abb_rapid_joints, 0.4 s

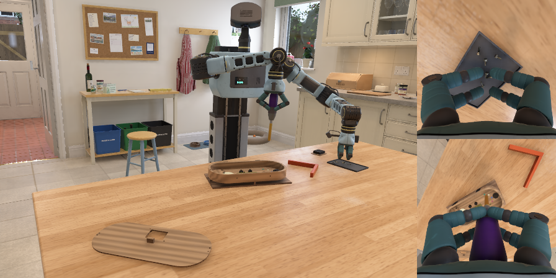R joints 90 23 -80 89 87 -102 10, 490 -66 1013, 2 -4 -100, 57 82 -2, 0, tips 19 -7 108, 19 9 107, -19 16 108, -19 -14 108. L joints 38 48 -47 83 59 -87 -13, 495 321 778, -2 -2 -100, -80 60 0, 8, tips 19 12 109, 19 -12 109, -19 -12 109, -19 12 109. Torso joints 691. Base. Camera 1630 -737 1228, -91 32 -25, 33 94 2
T_ROB_R: MoveAbsJ [89.6,23.2,-79.8,88.8,87.3,-101.9,10.1], vmax, fine, tool0;
T_ROB_R: g_MoveTo 0.1;
T_ROB_R: Set_thumb [18.5,-7.4,108.3];
T_ROB_R: Set_index [18.6,9.0,107.4];
T_ROB_R: Set_middle [-18.6,15.7,108.4];
T_ROB_R: Set_ring [-18.6,-14.1,108.1];
T_ROB_L: MoveAbsJ [38.1,47.5,-46.5,83.4,59.2,-86.8,-13.4], vmax, fine, tool0;
T_ROB_L: g_MoveTo 7.9;
T_ROB_L: Set_thumb [18.6,12.1,108.9];
T_ROB_L: Set_index [18.6,-12.1,108.9];
T_ROB_L: Set_middle [-18.6,-11.7,109.0];
T_ROB_L: Set_ring [-18.6,12.0,109.2];
Set_torso [690.6];
Set_base [0.0,0.0,0.0];

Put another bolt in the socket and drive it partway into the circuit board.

T_ROB_R: MoveAbsJ [89.7,23.2,-79.7,88.8,87.3,-101.9,10.1], vmax, fine, tool0;
T_ROB_R: g_MoveTo 0.0;
T_ROB_R: Set_thumb [18.5,1.5,99.4];
T_ROB_R: Set_index [18.6,-4.8,94.8];
T_ROB_R: Set_middle [-18.6,-1.0,94.6];
T_ROB_R: Set_ring [-18.6,1.2,95.8];
T_ROB_L: MoveAbsJ [37.7,47.2,-46.6,82.8,59.1,-86.1,-13.5], vmax, fine, tool0;
T_ROB_L: Set_thumb [18.6,12.1,108.8];
T_ROB_L: Set_index [18.6,-12.1,108.8];
T_ROB_L: Set_ring [-18.6,11.6,109.1];
Set_base [0.0,-0.1,0.0];
